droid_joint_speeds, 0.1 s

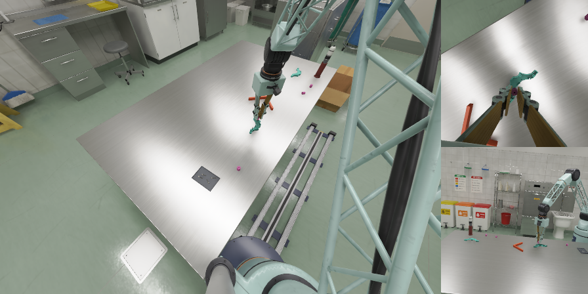R joints -36 40 100 0 40 -16, 665 469 70, 1 0 -100, -80 60 0, 16. Torso joints 8. Base. Head 38 56. Camera 36 254 666, 44 35 -83, 62 -79 0

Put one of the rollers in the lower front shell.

[0.00, 0.02, 0.01, -0.01, -0.03, 0.05, 0.95, 0.000, 0.000, 0.000, 0.00, 0.00, 0.00]
